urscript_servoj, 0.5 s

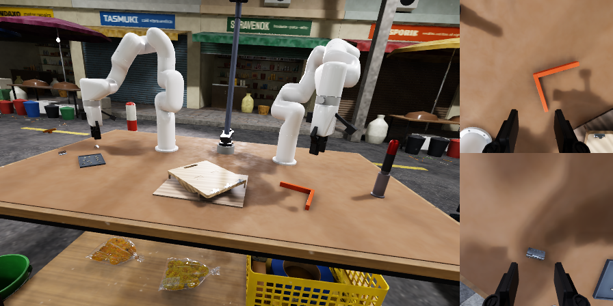R joints -41 -3 -35 149 -4 34 146, 145 -688 74, 0 0 -100, 64 77 0, 46. L joints 45 -34 -49 144 -29 63 68, 401 382 190, 0 0 -100, 79 -61 0, 46. Camera 1171 141 391, -94 -9 -32, -12 99 7
servoj([-0.7233, -0.0586, -0.6189, 2.6022, -0.0640, 0.5911, 2.5432]) # right
rq_move(122) # right
servoj([0.7918, -0.5921, -0.8541, 2.5081, -0.4975, 1.1077, 1.1782]) # left
rq_move(122) # left

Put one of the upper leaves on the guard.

servoj([-0.7237, 0.0218, -0.6077, 2.6115, 0.0230, 0.5173, 2.7544]) # right
